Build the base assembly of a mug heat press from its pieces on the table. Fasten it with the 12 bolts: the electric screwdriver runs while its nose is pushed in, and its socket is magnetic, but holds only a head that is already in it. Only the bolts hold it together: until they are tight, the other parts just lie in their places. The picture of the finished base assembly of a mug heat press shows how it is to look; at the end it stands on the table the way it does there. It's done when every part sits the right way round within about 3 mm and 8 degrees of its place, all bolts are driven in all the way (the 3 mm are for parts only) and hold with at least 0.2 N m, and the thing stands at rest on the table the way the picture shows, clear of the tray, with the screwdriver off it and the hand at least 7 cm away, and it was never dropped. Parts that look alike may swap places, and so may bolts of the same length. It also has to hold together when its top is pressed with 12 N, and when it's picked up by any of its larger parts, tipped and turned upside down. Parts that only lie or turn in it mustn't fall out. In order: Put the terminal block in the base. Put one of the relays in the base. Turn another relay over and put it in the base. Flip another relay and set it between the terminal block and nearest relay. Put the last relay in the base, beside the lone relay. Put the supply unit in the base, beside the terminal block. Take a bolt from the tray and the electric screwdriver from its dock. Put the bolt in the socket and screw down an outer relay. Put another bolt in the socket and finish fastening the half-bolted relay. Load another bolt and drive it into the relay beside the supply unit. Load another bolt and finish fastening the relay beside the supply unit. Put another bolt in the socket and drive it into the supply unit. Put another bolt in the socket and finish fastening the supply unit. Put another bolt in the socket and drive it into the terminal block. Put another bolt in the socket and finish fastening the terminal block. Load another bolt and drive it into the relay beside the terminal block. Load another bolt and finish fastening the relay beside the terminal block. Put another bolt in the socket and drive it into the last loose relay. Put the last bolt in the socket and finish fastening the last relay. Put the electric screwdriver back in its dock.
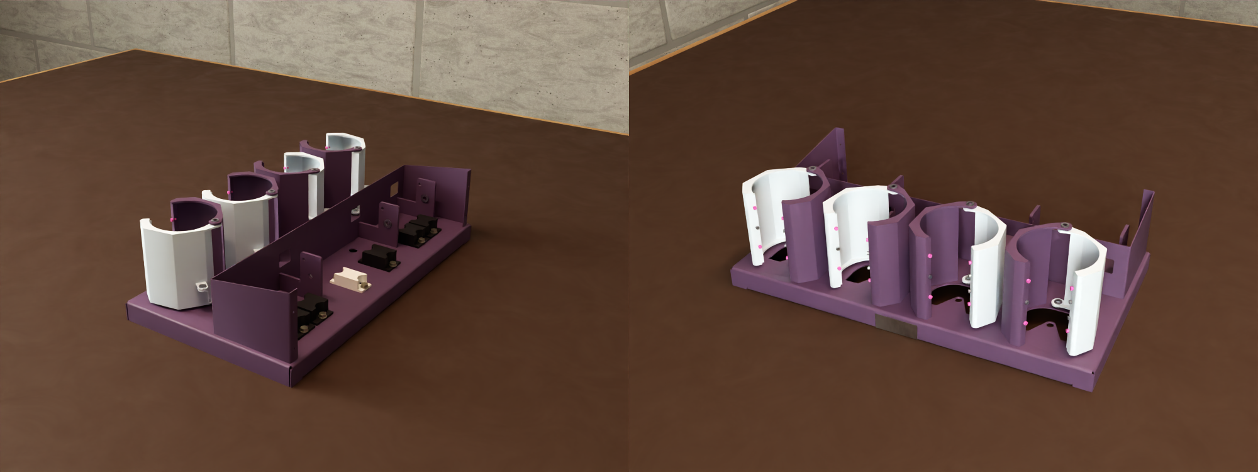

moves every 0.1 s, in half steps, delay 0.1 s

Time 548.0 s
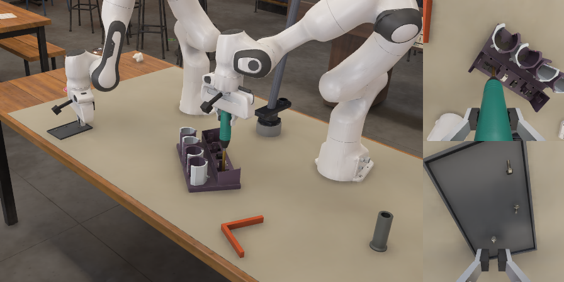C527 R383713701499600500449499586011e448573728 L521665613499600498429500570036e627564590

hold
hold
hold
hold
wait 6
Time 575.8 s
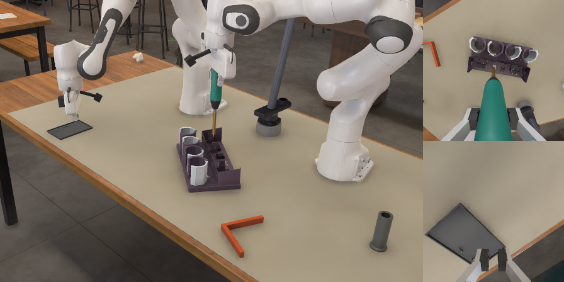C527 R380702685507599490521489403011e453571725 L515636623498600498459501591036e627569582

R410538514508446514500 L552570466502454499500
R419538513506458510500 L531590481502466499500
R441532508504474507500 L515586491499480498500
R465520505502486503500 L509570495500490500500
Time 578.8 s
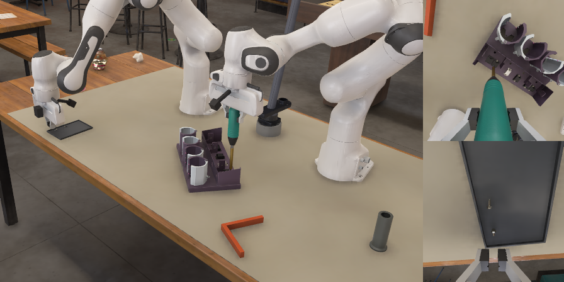C527 R356712689499600500564500423011e440585721 L527663615499600499429500570036e635569584

hold
hold
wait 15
R501500502
R509504506505500504500 L500502500
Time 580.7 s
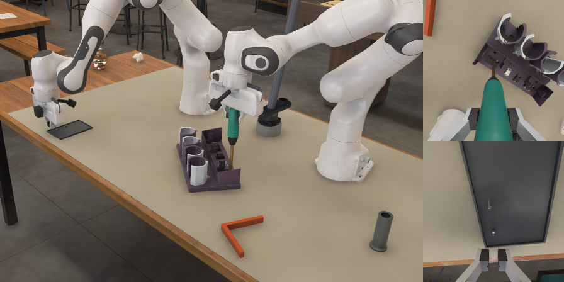C527 R356712689499600500564500423011e440585721 L527663615499600499429500570036e635569584

R515506512512500509500 L499504498
R521508515517500513500 L499506498
R520506518519500516500 L499504498
R517510513515500512500 L500504500
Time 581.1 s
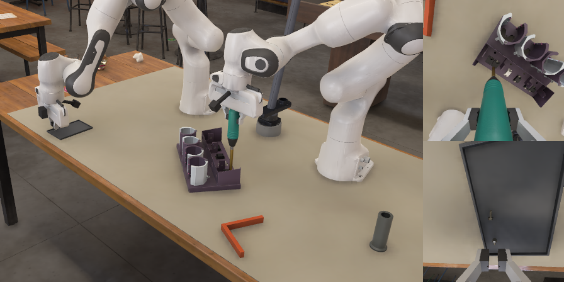C527 R360713692491599510563514424011e444584716 L527665614499600499429500570036e634569584

R510510505 L500504500
R503510505 L500504500
R501506502 L500504500
hold
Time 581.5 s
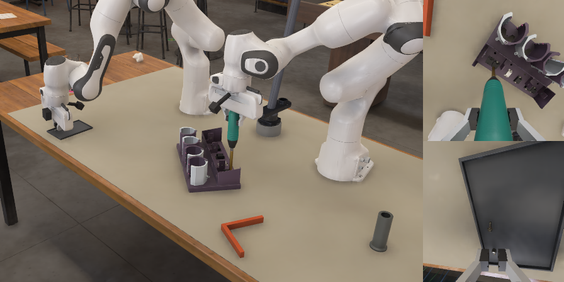C527 R361715693489598513563517424011e446585714 L527666614499600499429500570036e634569584

R500502500
hold
R502502499
R500502500
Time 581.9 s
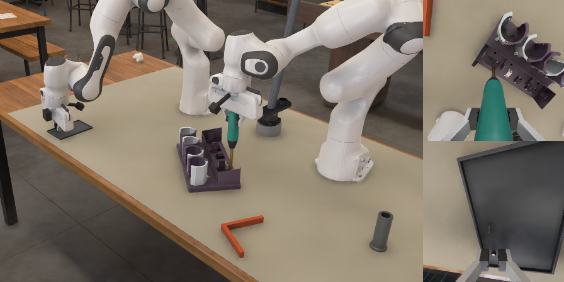C527 R361715693489598513563517424011e445585714 L527666614499600499429500570036e633568584

hold
R500502500
R500502500
R500504500
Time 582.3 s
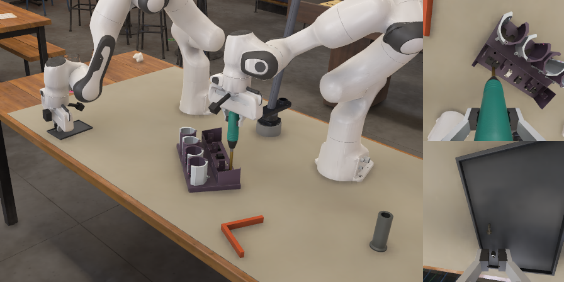C527 R361716693489598513563517424011e445585714 L527666614499600499429500570036e633568584

hold
hold
R500500500500500500495
hold
hold
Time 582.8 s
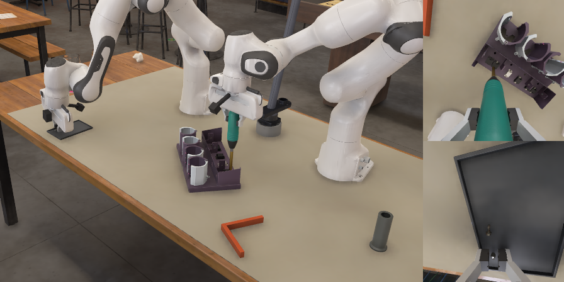C527 R361716693489598513563517424011e445586714 L527666614499600499429500570036e633568584

hold
hold
R500500500500500500497
R500498500
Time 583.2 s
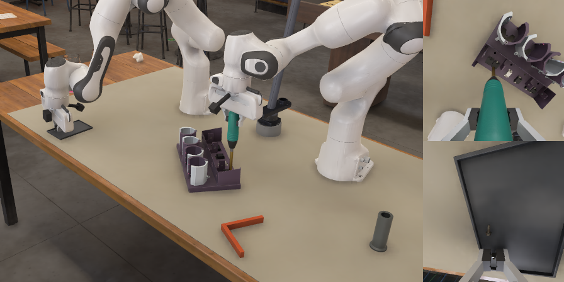C527 R361716693489598513563517424006e445586714 L527666614499600499429500570036e633568584

R502490499
R504482500500500500504
R510488496
R513502494
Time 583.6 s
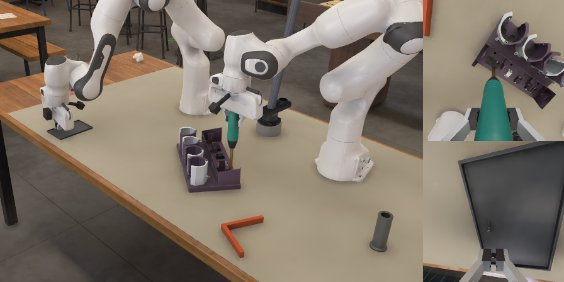C527 R362714693488598513563517424006e446584714 L527666614499600499429500570036e633569584

R511510495
R503510498
R500510500
R500508500
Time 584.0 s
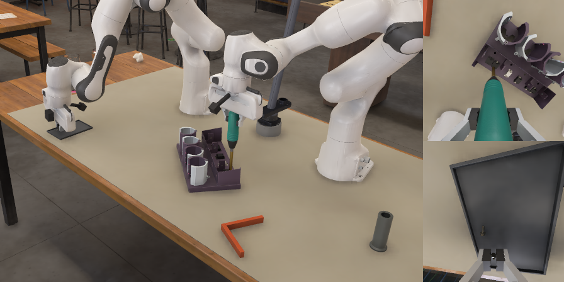C527 R364715692489598513563517424006e446584714 L527666614499600499429500570036e633568584

R500504500
R500500500500500500514
R500502500500500500505
hold
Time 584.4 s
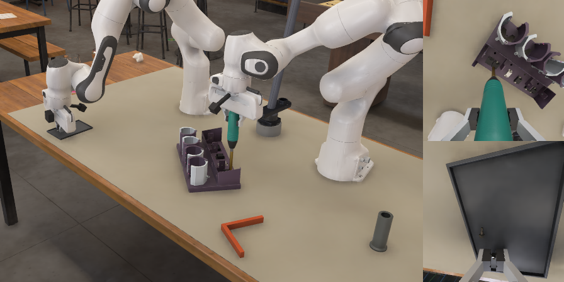C527 R364716692489598513563517424006e446585714 L527666614499600499429500570036e633568584

hold
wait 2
R500500500
R500492500
R496486498499500498500
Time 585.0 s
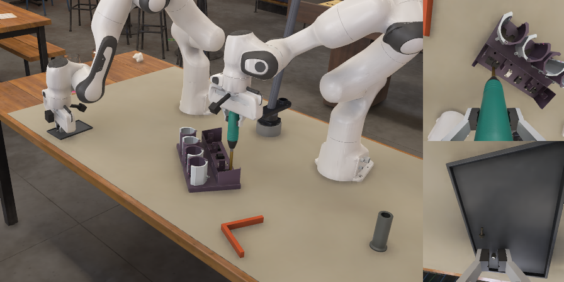C527 R364716692489599513563517424011e446585714 L527666614499600499429500570036e633568584

R486486490490500492500
R478492483482500485500
R476494484481500484500
R483496487485500488500
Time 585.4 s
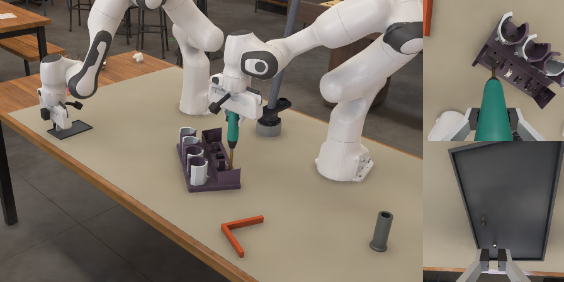C527 R360714690495600505564507423011e443584717 L527666614499600499429500570036e633568584

R491498494491500494500
R496498498
hold
hold
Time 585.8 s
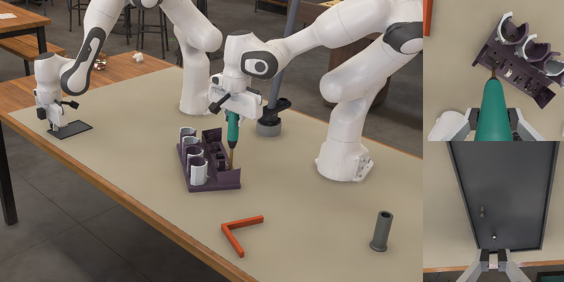C527 R359713688500600500564500423011e440585721 L527666614499600499429500570036e633568584

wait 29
R503504501500504500503 L500500500
R506510501500510500500 L500504500
R506512501500510500500 L500506500
R503510501500504500496 L500510500
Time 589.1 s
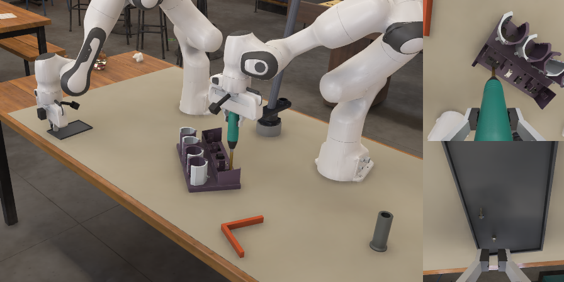C527 R359714689500600500562500421014e440586720 L527667614499600499429500570036e633568584

R500506500 L500512500
R499504498
R499504498
R500506500
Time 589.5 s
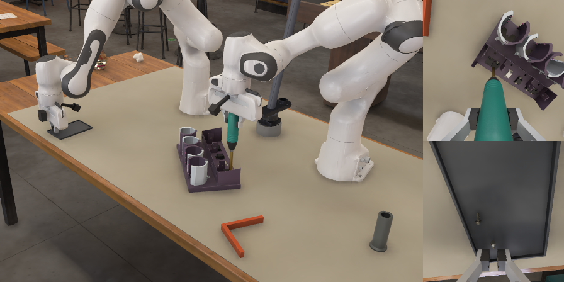C527 R360716689500600500560500420010e439586720 L527667614499600499429501570036e632568584

hold
hold
R500500500500500500490
L502508499
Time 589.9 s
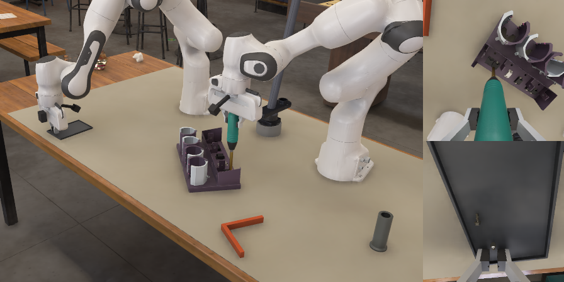C527 R360717689500600500560500420010e439587720 L527667614499600499429501570036e632568584

hold
hold
L500506500
hold
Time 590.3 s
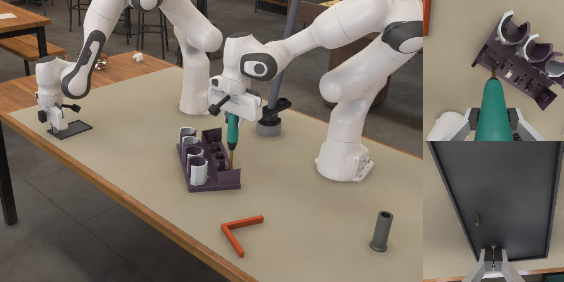C527 R360717689500600500560500420002e439587720 L527668614499600499429500570036e632568584

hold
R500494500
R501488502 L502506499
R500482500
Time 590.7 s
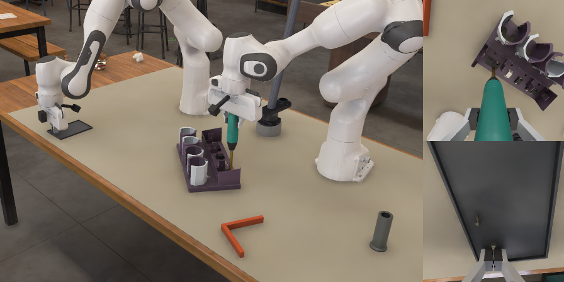C527 R360716689500600500560500420002e439587720 L527668614500600499429501570036e632568584

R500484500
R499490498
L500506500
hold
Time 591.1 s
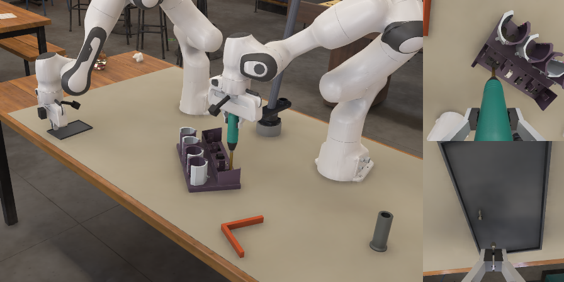C527 R360713689500600500560500420002e441585721 L527668614499600499429500570036e632568584

hold
hold
L502506499
hold
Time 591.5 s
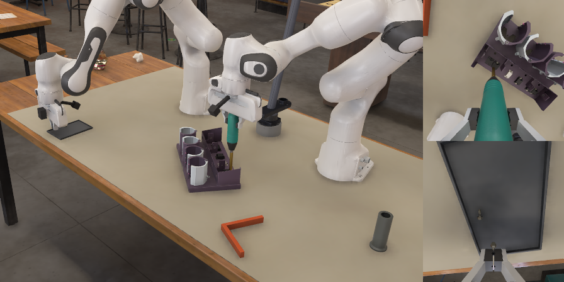C527 R360713689500600500560500420002e440585721 L527668614500600499429501570036e632568584

hold
L501506502
hold
hold
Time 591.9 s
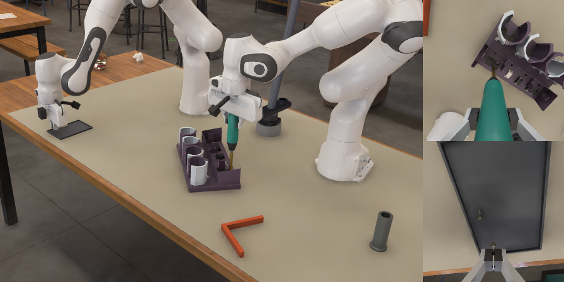C527 R360713689500600500560500420002e440585721 L527668614499600499428500570036e632568584

hold
hold
hold
hold
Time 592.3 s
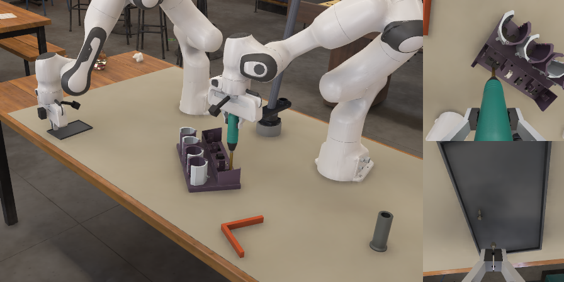C527 R360713689500600500560500420002e440585721 L527668614499600499428501570036e632568585

hold
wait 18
R500492500498502501500 L502502499
R502480499497504499500 L502494499
R517466497494510494500 L502482499
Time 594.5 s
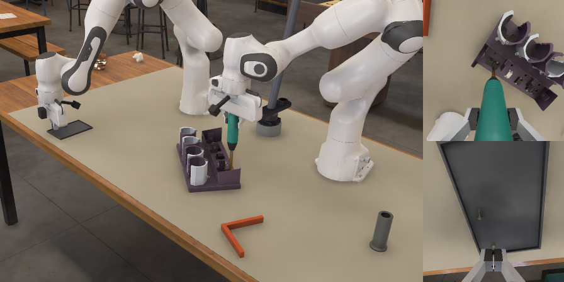C527 R360712689499600499559500420002e441585721 L527668614499600499429500570036e632568584

R545458493488518488500 L502472499500498500500
R569454490482528483500 L498452501500496500500
R586452487476538477500 L491430505500494500500
R595458483474544469500 L476416515500492500500
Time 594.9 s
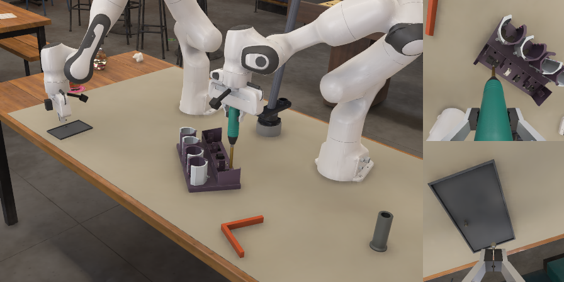C527 R370704687507599488545486412002e446577726 L527660614499600499427500569036e635569584

R599466481473548460500 L460414530500492500500
R601476480473550453500 L447418540500490500500
R601478477474550450500 L441424546500488500500
R601480477476548446500 L432438549500486500500
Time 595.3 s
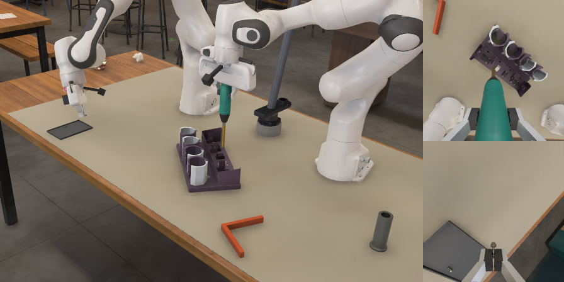C527 R394696683527588460497459409002e454566735 L517641622499600499422500562036e629566587

R599482481480546442500 L420454554500486500500
R597484482482542436500 L414472558498486501500
R597482482482540433500 L413486561498486501500
R591484484485532438500 L420494557499488503500
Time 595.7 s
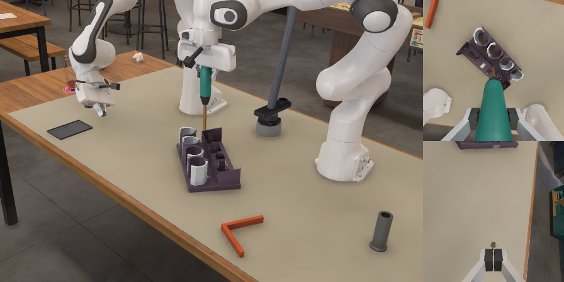C527 R415693678544565438450460423002e457564739 L499635634500600498415501553036e612559602

R574484487488522451500 L432494547501490502500e445482590
R562486490493516458500 L444494539501492502500
R557486490493514462500 L449492536499492503500
R553488491493510466500 L453490531499494503500e465502545
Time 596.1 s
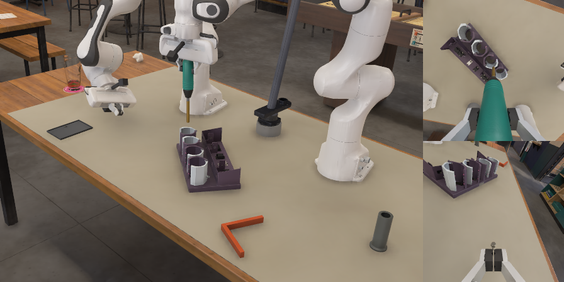C527 R429690676552545427429475434002e457563740 L487634643500600499412501548036e602556621

R547490492495506473500 L457490529499494503500
R544494492496506474500 L460498522501494502500
R545494493497506476500 L460498527501496502500
R556492489498506473500 L448496534500494500500
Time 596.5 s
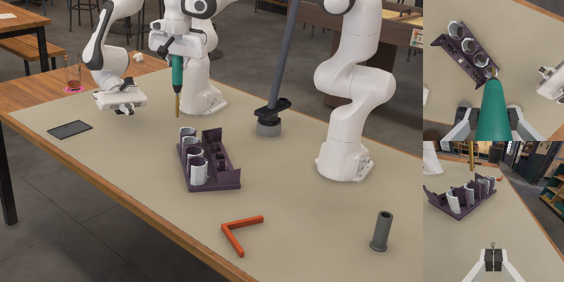C527 R438688674555534424422486438002e457564740 L479633649499600499410500544036e595558619

R573490478495506470500 L430496550500492500500
R578496466497504476500 L419498559500492500500
R565504460497502488500 L421498558
R547508462 L437504543499496503500
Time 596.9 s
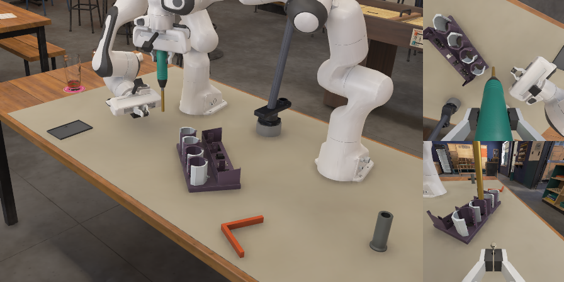C527 R453687669557522421419499442002e457564738 L464632659501600499408501539036e578568615

R530510469500500500500 L464512525
R515506482 L485512509
R506502491
hold
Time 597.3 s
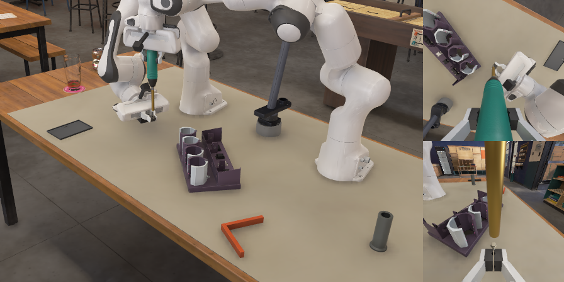C527 R458688663557522421419500442002e458565734 L457634664499600498407500538036e568575618

R500500500
L500498500
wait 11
L503506501
L503514501
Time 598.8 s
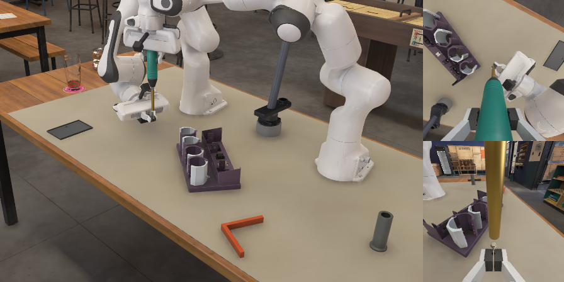C527 R458688663557522421419500442002e458565734 L457634664499600498407500538036e568575618

L502518499
L499514498
R500498500 L500510500
L500504500
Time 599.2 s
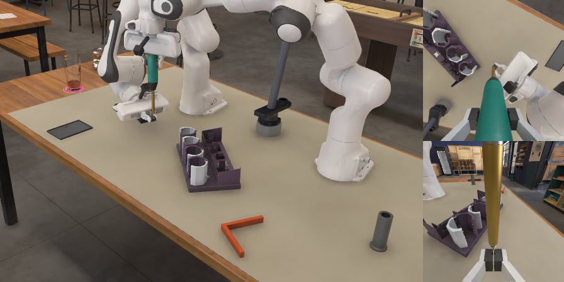C527 R458688663557522421419500442002e458565734 L458638664499600498407500538036e568575617

L500502500
L500502500
L500502500
hold
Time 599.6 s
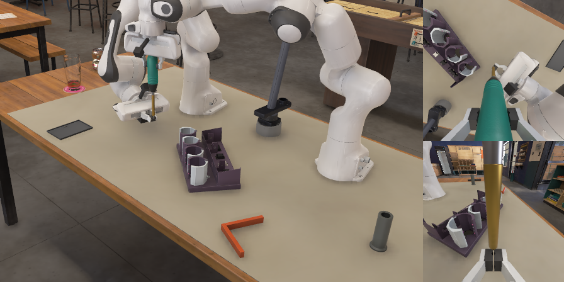C527 R458688663557522421419500442002e458565734 L458639664499600498407500538036e568575617

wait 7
L500500500500510500500
L500500500500530500500
L500500500500548500500e496508486
L502500499500554500500
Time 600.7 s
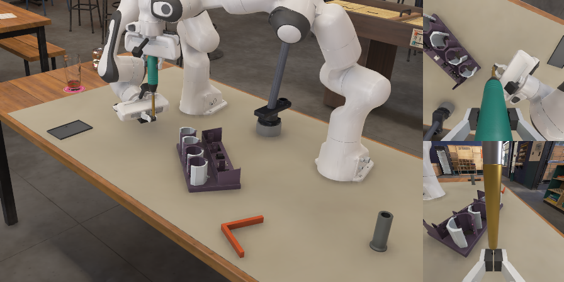C527 R458688663557522421419500442002e458565734 L458639664499600498412500547036e568575617

L502500499500556500500
L501500502500556500500
L500500500500554500500
L500500500500554500500
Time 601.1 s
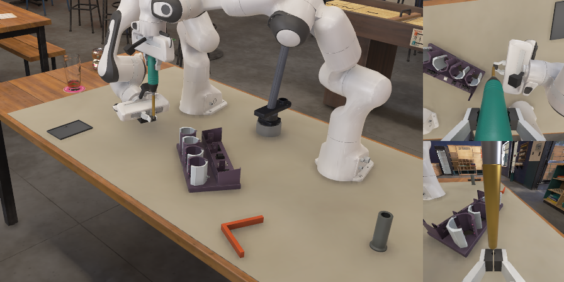C527 R458688663557522421419500442002e458565734 L458639664499600499443500582036e567577614

L502500499500554500500e496510482
L502500499500554500500
L500500500500556500500
L500500500500556500500
